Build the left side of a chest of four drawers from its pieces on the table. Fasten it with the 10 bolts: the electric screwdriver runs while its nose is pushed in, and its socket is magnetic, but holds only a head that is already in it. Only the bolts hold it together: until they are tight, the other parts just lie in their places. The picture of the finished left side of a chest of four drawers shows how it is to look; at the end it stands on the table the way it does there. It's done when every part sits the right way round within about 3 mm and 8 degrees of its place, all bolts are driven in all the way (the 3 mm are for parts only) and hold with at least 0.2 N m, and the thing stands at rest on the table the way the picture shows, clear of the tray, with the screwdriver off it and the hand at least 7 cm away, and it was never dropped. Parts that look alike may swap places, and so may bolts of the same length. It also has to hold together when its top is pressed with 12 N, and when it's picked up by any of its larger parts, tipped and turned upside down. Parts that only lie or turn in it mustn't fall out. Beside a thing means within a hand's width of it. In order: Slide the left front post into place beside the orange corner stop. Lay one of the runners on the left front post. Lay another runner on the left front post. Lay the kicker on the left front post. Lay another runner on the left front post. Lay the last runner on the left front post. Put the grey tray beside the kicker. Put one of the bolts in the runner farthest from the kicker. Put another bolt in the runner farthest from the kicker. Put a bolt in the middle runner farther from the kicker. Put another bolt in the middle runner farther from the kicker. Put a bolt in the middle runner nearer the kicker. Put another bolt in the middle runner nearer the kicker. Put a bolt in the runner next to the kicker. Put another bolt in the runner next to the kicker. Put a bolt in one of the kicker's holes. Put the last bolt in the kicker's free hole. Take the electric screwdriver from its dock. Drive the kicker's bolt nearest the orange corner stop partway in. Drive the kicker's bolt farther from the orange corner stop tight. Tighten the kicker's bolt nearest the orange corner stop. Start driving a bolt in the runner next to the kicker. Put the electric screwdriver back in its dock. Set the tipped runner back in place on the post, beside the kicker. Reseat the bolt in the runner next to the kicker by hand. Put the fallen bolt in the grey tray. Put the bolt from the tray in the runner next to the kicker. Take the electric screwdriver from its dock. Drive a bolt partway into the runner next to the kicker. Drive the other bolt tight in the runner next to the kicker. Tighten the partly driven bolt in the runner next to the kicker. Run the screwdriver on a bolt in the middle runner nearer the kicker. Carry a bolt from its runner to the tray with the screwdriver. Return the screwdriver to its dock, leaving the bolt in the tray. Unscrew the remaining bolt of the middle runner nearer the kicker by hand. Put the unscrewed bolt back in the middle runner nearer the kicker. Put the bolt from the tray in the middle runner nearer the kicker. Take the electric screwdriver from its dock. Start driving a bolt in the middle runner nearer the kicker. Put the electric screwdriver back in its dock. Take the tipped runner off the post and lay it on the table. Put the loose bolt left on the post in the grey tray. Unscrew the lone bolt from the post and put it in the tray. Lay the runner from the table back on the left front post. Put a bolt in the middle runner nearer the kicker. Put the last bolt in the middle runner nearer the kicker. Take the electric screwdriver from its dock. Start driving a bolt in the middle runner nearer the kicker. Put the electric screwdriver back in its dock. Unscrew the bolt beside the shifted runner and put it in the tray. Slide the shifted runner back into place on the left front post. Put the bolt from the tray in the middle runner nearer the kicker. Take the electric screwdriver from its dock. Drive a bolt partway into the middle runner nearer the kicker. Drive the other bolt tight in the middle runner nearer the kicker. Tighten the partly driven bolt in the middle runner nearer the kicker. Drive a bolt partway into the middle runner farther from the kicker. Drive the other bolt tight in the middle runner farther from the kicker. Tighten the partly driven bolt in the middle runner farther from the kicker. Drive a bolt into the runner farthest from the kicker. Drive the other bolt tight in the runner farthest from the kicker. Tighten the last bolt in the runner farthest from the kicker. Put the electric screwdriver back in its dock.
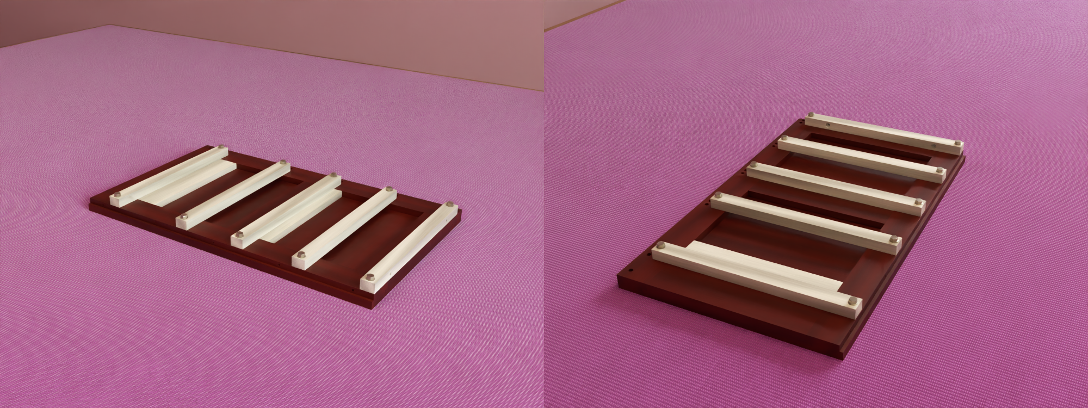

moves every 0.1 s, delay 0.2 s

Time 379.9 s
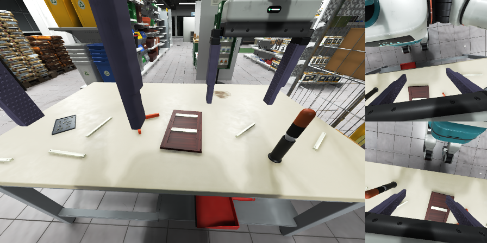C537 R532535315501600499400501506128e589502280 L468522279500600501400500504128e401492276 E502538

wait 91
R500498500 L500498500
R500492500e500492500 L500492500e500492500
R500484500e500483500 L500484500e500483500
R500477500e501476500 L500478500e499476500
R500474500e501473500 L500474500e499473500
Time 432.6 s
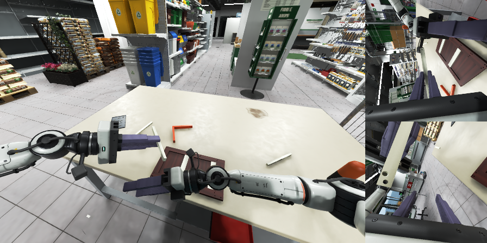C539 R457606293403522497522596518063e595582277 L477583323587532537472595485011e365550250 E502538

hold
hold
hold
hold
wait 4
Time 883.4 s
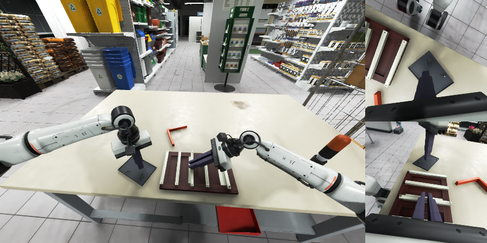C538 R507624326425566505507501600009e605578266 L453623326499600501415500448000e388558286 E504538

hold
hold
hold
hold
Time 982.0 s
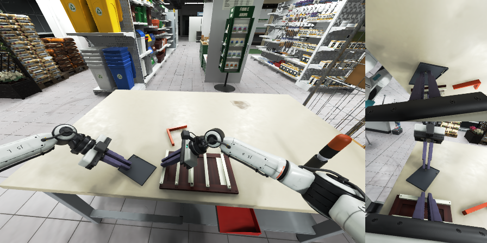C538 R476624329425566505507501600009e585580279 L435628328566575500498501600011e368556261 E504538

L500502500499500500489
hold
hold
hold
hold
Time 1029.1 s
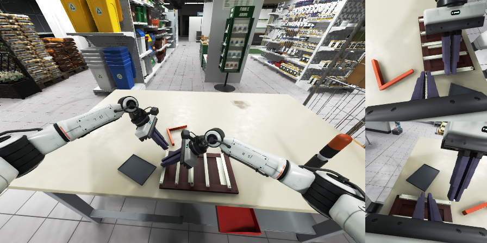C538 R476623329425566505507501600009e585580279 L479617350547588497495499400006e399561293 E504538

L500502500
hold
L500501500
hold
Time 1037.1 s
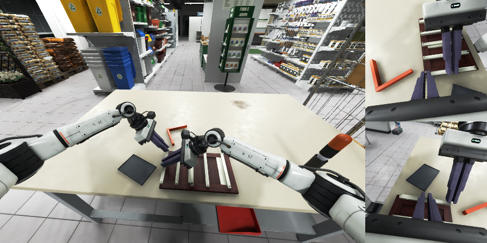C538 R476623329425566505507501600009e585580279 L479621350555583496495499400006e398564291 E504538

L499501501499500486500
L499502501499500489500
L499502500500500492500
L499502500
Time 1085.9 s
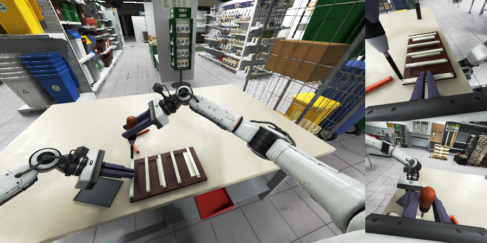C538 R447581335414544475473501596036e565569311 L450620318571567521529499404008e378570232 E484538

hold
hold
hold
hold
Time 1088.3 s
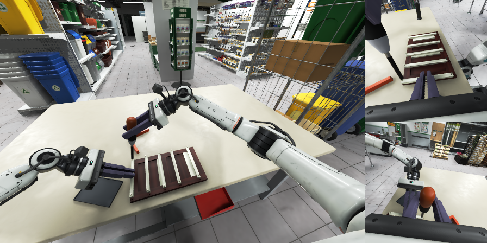C538 R447582335414545475472501596036e565568311 L450620318571567521529499404008e378570232 E484538

R500502500
hold
R499501502
R498501503
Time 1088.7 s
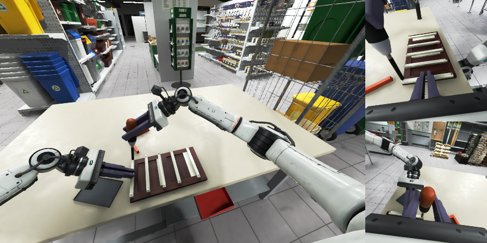C538 R447583335415546475472500596036e565569311 L450620318571567521529499404008e378570232 E484538

R498501501
R498501498
R497501498500500499500
R496501499500500498500
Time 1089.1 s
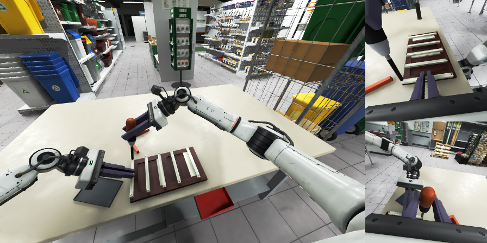C538 R446583335415546475472500596036e564568311 L450620318571567521529499404008e378570232 E484538

R495501499500500498500
R494501499500500497500
R494501499501500497500 L500503500
R495501498501500497500
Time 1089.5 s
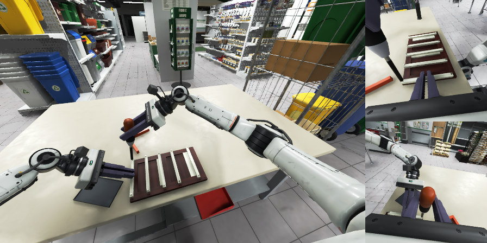C538 R444583335416549476472500596036e563567312 L450620318571567521529499404008e378570232 E484538

R495501498501500497500
R495501499501500497500
R495500499501500497500
R494500499500500497500
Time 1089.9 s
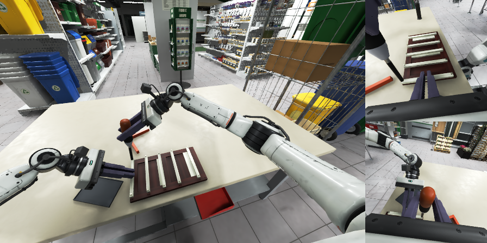C538 R442583334419554476472500596036e560564313 L450620318571567521529499404008e378570232 E484538

R494500499501500497500
R494500499501500497500
R495500499501500497500
R495500498501500497500
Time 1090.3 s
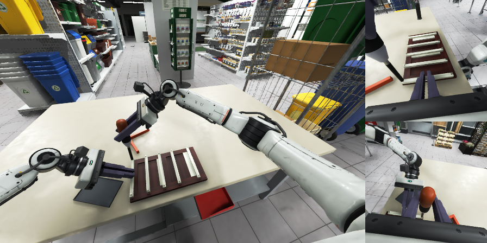C538 R440584333422559477472500596036e556561313 L450620318571567521529499404008e378570232 E484538

R495500498501500497500
R495500498501500497500
R496501499501500497500
R498502500
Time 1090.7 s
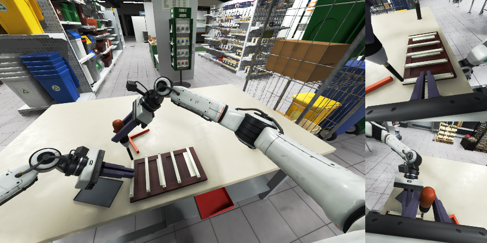C538 R438584333426563478472500596036e553558314 L450620318571567521529499404008e378570232 E484538

R500503501
R500505501
R500506501
R500506500
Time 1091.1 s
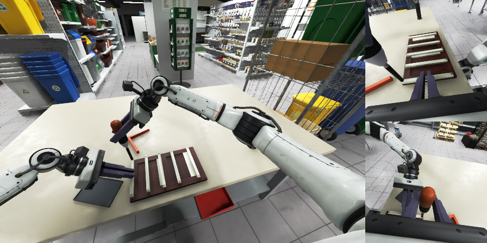C538 R437584332427565479472500596036e551557314 L450620318571567521529499404008e378570232 E484538

hold
hold
R500505501
hold
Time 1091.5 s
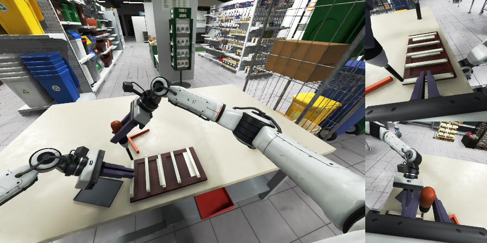C538 R437585332427565479472500596036e551558314 L450620318571567521529499404008e378570232 E484538

hold
hold
hold
hold
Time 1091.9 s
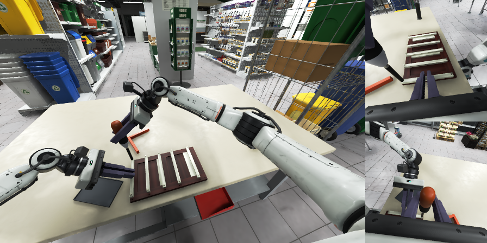C538 R437585333427565479472500596036e551558314 L450620318571567521529499404008e378570232 E484538

hold
hold
hold
hold
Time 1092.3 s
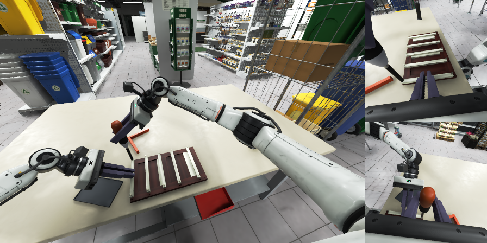C538 R437585333427565479472500596036e551558314 L450620318571567521529499404008e378570232 E484538

hold
hold
hold
hold
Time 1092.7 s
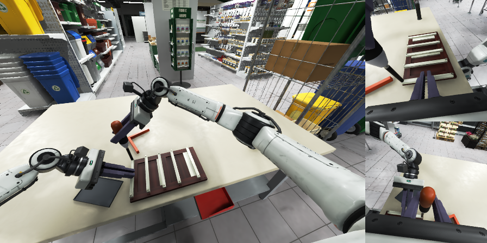C538 R437585333427565479472500596036e551558314 L450620318571567521529499404008e378570232 E484538

hold
hold
hold
R500503500
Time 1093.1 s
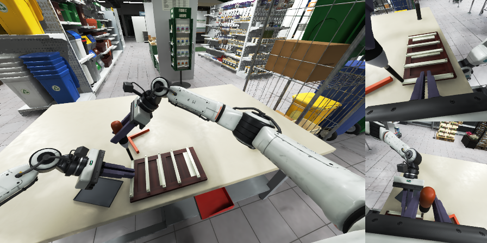C538 R437585333427565479472500596036e551558314 L450620318571567521529499404008e378570232 E484538

R500502500
hold
R500502501
hold
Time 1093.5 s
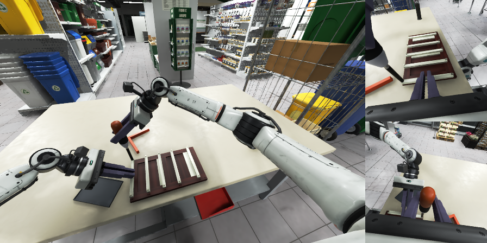C538 R437585332427565479472500596036e551558314 L450620318571567521529499404008e378570232 E484538

hold
hold
hold
hold
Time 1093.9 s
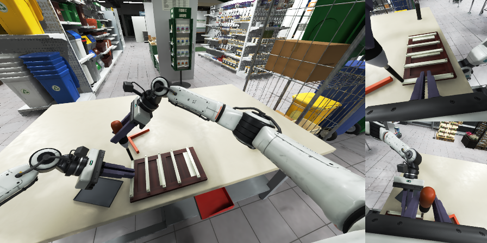C538 R437585333427565479472500596036e551558314 L450620318571567521529499404008e378570232 E484538

hold
hold
hold
hold
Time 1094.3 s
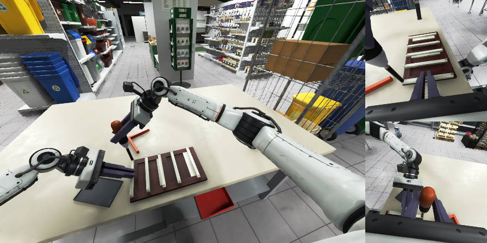C538 R437585333427565479472500596036e551558314 L450620318571567521529499404008e378570232 E484538

hold
hold
hold
hold
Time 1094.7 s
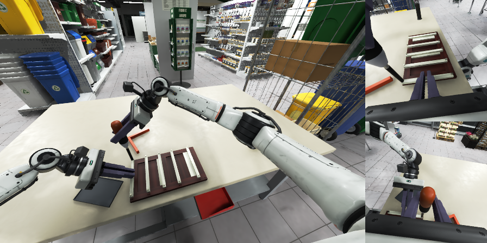C538 R437585333427565479472500596036e551558314 L450620318571567521529499404008e378570232 E484538

hold
hold
hold
hold
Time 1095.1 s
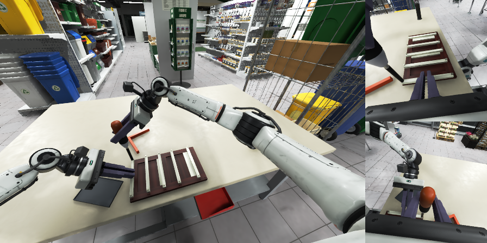C538 R437585333427565479472500596036e551558314 L450620318571567521529499404008e378570232 E484538

hold
hold
hold
hold
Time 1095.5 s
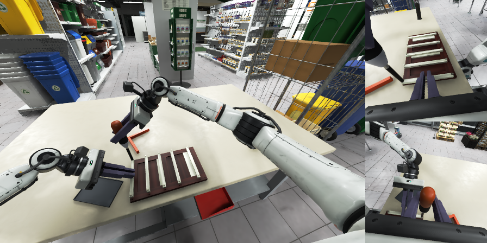C538 R437585333427565479472500596036e551558314 L450620318571567521529499404008e378570232 E484538

hold
hold
hold
hold
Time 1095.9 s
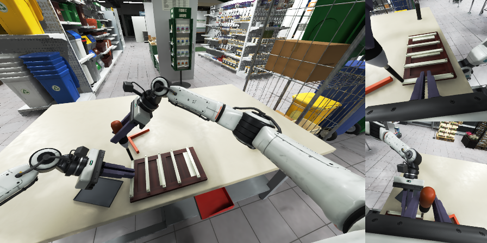C538 R437585333427565479472500596036e551558314 L450620318571567521529499404008e378570232 E484538

hold
hold
hold
hold
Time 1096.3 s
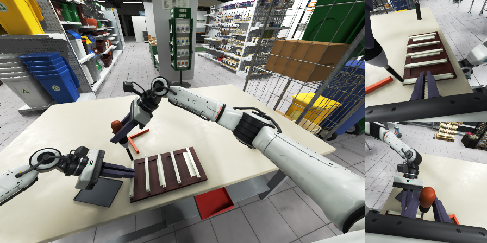C538 R437585333427565479472500596036e551558314 L450620318571567521529499404008e378570232 E484538

hold
hold
hold
hold
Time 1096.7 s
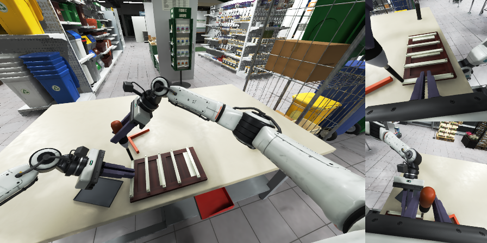C538 R437585333427565479472500596036e551558314 L450620318571567521529499404008e378570232 E484538

hold
hold
hold
hold
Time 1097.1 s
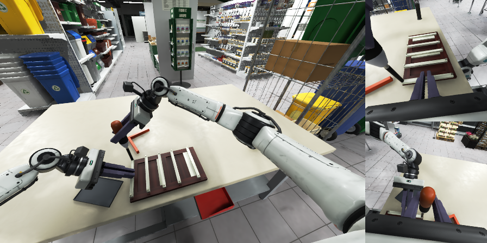C538 R437585333427565479472500596036e551558314 L450620318571567521529499404008e378570232 E484538

hold
hold
hold
hold
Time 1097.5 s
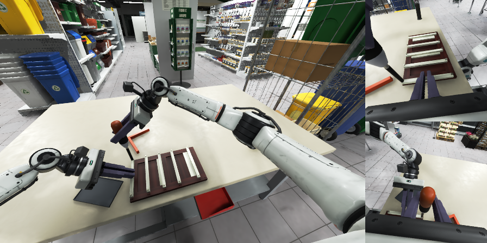C538 R437585333427565479472500596036e551558314 L450620318571567521529499404008e378570232 E484538

hold
hold
hold
hold
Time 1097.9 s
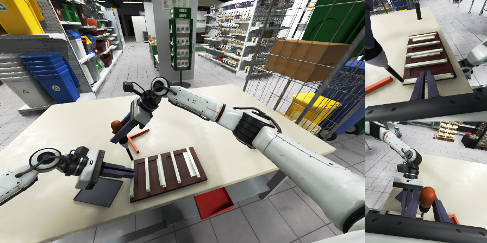C538 R437585333427565479472500596036e551558314 L450620318571567521529499404008e378570232 E484538

hold
hold
hold
hold
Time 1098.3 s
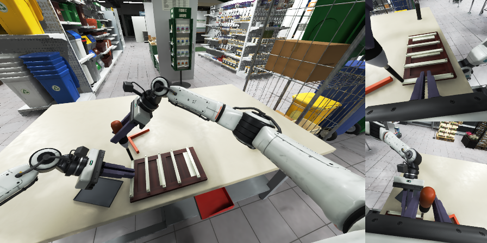C538 R437585333427565479472500596036e551558314 L450620318571567521529499404008e378570232 E484538

hold
hold
hold
hold
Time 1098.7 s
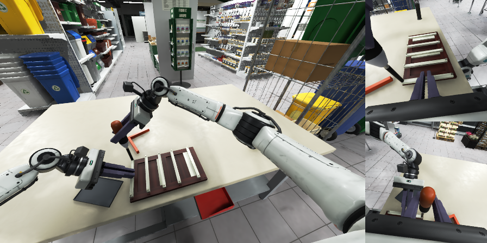C538 R437585333427565479472500596036e551558314 L450620318571567521529499404008e378570232 E484538

hold
hold
hold
hold
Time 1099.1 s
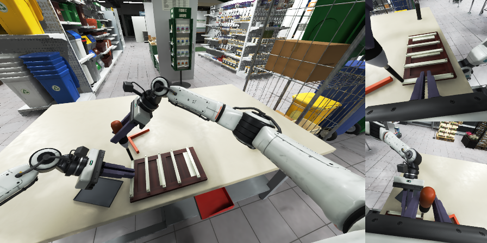C538 R437585333427565479472500596036e551558314 L450620318571567521529499404008e378570232 E484538

hold
hold
hold
hold
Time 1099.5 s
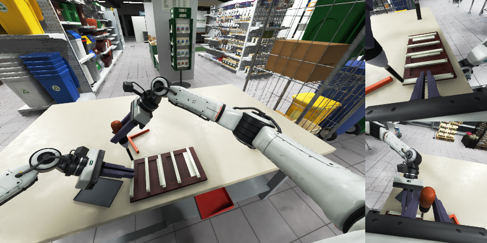C538 R437585333427565479472500596036e551558314 L450620318571567521529499404008e378570232 E484538

hold
hold
hold
hold
